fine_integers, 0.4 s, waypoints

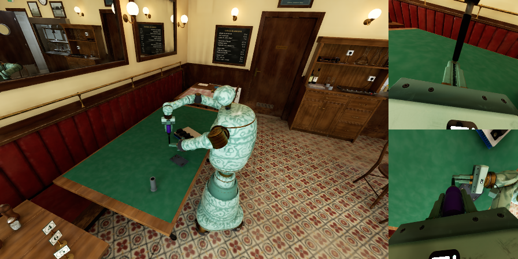R 546 -1 249, 0 0 -100, -87 -50 0, 37. L 537 -2 89, 96 26 -10, 26 -96 -1, 4. Base. Camera -81 1052 996, 30 -80 -52, -93 -37 4
54604,-56,24857,27188,-15682,-56,3715,53719,-215,8907,-21833,-2871,-19771,375,0,0,0

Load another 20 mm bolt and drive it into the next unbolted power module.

54575,-51,24971,27194,-15687,-58,2726,53719,-170,9792,-21789,-2855,-19811,0,-2,-23,-1
